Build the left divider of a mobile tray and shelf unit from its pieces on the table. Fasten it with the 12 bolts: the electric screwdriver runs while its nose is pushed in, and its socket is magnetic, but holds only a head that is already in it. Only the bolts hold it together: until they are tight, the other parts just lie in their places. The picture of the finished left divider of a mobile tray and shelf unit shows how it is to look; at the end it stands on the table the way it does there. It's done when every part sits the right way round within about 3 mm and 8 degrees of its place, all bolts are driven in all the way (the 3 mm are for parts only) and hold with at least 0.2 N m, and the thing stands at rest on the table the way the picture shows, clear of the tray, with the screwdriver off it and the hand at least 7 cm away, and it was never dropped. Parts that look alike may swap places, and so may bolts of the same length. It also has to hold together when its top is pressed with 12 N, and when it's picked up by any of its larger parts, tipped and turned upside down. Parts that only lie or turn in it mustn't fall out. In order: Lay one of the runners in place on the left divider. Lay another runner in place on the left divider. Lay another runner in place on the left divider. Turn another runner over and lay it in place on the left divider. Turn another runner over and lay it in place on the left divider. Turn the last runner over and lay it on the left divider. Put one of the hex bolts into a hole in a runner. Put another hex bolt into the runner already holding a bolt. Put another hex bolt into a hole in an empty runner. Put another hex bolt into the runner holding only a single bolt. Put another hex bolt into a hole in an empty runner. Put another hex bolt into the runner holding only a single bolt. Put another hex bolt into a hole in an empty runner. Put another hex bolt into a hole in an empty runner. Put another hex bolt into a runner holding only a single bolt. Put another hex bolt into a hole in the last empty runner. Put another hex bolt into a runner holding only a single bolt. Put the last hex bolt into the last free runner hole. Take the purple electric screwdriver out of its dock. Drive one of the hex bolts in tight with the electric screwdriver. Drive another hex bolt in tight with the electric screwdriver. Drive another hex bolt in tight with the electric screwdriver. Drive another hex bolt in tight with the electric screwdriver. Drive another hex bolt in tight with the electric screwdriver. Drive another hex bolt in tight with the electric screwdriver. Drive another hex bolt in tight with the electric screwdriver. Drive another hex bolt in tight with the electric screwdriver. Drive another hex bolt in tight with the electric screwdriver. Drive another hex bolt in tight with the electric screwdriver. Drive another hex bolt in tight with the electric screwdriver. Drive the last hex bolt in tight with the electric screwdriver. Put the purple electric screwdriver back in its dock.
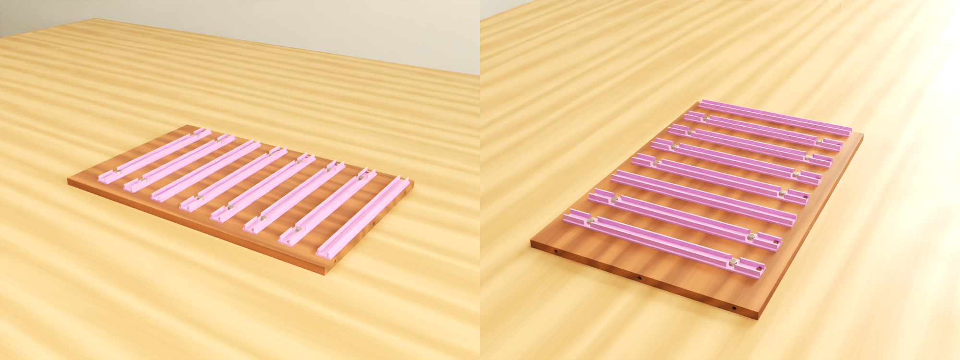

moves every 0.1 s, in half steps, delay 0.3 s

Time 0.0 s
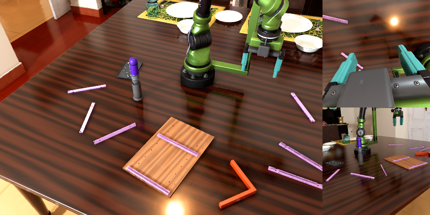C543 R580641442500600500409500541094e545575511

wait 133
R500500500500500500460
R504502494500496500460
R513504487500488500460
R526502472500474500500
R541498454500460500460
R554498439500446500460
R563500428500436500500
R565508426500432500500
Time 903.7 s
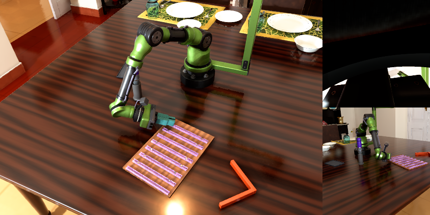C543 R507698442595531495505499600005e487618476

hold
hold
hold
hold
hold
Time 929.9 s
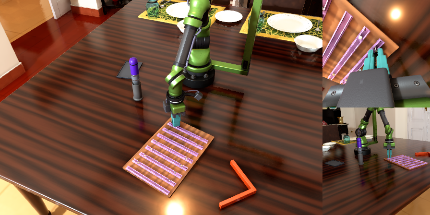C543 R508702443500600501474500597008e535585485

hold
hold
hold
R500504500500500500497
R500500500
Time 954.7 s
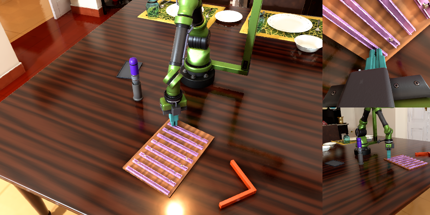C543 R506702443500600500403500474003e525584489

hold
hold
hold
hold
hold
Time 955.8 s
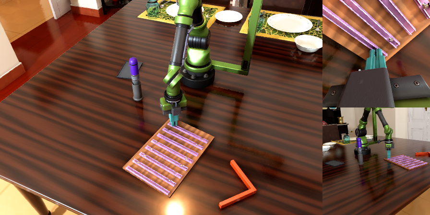C543 R506702443500600500403500474003e525584489

R474488504500508500500
R453492507500514500500
R435496508500520500500
R423498507500524500500
R419502507500524500500
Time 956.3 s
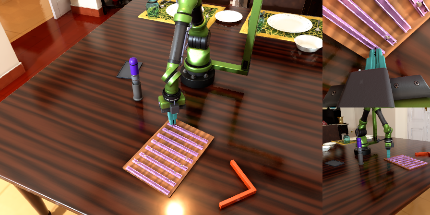C543 R504700444500600500403500476003e524583490

R421506507500522500500
R435510508500520500500
R452512505500516502500
R472516502500508502500
R488520501
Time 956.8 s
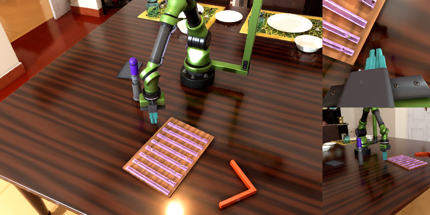C543 R484700446500600500400501496003e516586489

R498516500
R500510500
hold
R500502502500502500514
R500502502500502500509
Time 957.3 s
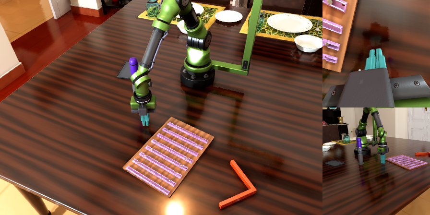C543 R477704446500600500400500503003e512589486

hold
hold
hold
hold
hold
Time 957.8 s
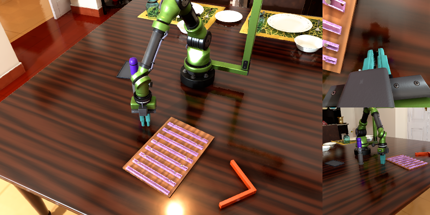C543 R477705447500600500400500504017e512590486

hold
hold
hold
hold
hold
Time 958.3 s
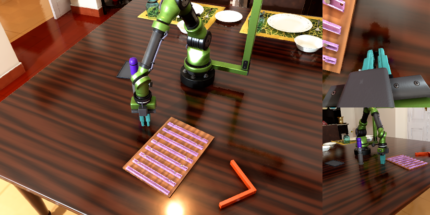C543 R477705447500600500400500504012e512590486

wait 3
R500498500500500500504
R500494500
R502490500500506500514
R504490500498528500500
R506492500498550500500
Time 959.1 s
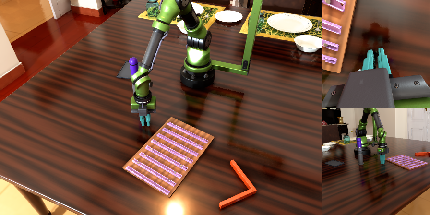C543 R477704447500600500400500504014e512589486

R508494500498568500500
R510498501498576500500
R510500501498580502500
R508500499498580502500
R506500496498580502500
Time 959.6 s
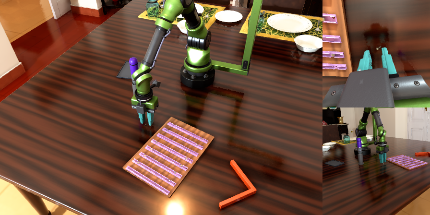C543 R479702447500600499410500543026e515588486

R504500496498582502500
R504500496500582504500e536506476
R502500494500576504500
R502500494500562502500
R500500496500546502500
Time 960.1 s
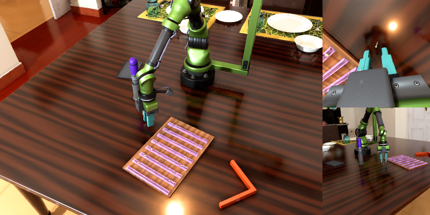C543 R481702446497600499463500593026e522588483

R500500498500524502500
hold
hold
hold
hold
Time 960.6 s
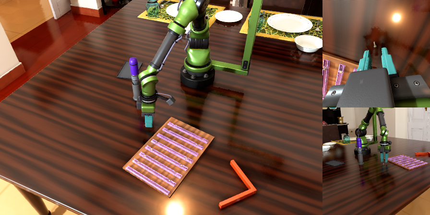C543 R481702445494600501504500600026e528590478

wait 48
R500502498500500500490
R498506498500502500500
R496510498500504500500
R498512500
R500512500
R500510500
R500508500
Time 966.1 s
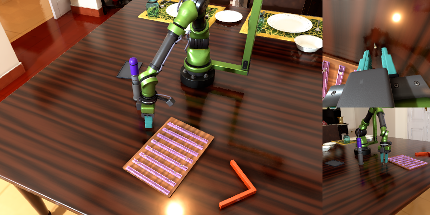C543 R481703445494600501505499600026e528591477

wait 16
R500500500
R500498500500500500494
hold
hold
hold
